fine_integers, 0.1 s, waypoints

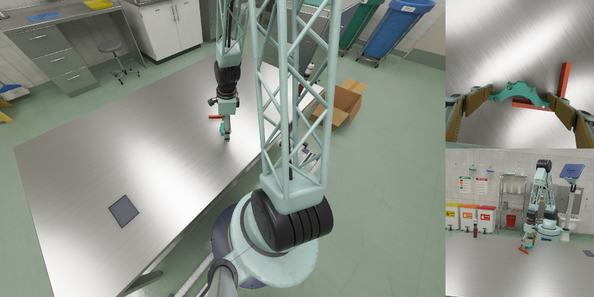R 528 -128 16, 1 0 -100, 89 -46 1, 149. Base. Head -30 56. Camera 42 174 666, 48 -28 -83, -50 -86 0
52767,-12827,1643,26776,16303,30,14860,0,0,0,-5269,9776

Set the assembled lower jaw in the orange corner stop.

52686,-12967,1740,26721,16312,15,13930,-2,66,-6,-5188,9774
